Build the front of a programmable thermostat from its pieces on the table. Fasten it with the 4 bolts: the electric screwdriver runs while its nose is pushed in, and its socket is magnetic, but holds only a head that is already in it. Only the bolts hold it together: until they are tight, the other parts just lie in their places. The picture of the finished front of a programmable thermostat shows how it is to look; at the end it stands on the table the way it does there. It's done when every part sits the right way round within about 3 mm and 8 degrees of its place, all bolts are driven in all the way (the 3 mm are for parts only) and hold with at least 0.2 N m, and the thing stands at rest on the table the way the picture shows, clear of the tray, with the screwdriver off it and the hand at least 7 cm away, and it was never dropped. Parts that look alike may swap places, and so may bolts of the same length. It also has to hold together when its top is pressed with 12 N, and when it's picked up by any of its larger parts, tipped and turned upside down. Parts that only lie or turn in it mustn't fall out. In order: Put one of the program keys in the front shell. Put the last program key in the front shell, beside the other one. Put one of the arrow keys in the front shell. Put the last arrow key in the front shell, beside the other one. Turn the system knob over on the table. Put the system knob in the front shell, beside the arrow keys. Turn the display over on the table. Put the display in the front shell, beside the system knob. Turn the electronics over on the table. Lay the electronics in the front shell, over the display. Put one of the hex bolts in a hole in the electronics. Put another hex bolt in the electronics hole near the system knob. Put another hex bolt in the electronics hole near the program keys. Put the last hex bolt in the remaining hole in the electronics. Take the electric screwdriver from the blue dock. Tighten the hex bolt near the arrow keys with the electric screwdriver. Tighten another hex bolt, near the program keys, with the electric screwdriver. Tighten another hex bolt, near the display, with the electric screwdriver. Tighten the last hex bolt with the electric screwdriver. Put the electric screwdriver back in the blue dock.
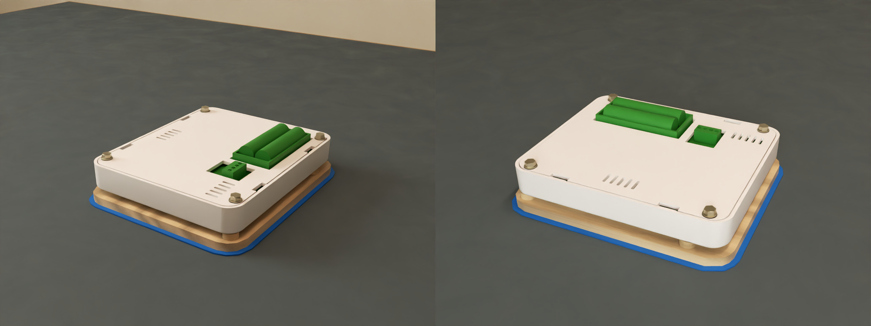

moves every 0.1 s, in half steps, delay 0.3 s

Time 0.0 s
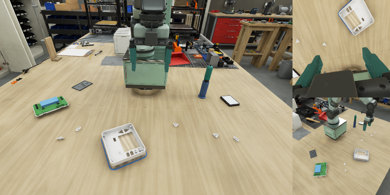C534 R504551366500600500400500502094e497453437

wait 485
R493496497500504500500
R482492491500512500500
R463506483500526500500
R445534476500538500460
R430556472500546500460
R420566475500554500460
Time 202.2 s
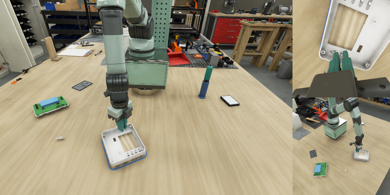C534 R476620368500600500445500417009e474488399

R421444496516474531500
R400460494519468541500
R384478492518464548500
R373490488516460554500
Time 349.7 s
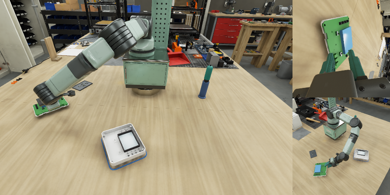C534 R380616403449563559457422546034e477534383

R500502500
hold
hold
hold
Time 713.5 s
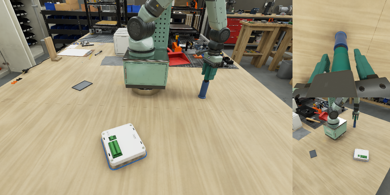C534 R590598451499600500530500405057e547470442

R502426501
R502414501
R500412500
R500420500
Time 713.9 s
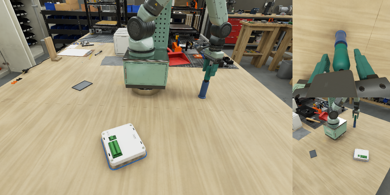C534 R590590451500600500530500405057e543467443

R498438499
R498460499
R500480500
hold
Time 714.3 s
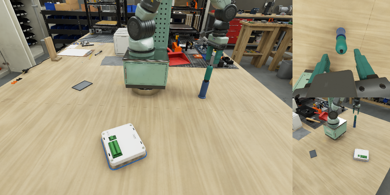C534 R590573451500600500530500405057e532459446

hold
hold
hold
hold
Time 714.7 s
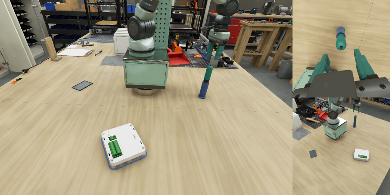C534 R590569451500600500530500405057e528457447

hold
hold
hold
hold
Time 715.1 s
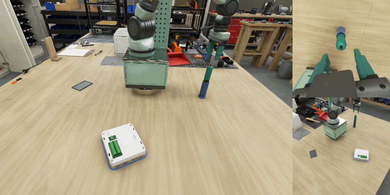C534 R590569451499600500530500405057e529457447

hold
hold
hold
hold
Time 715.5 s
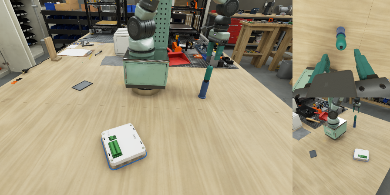C534 R590569451499600500530500405057e529457447

done
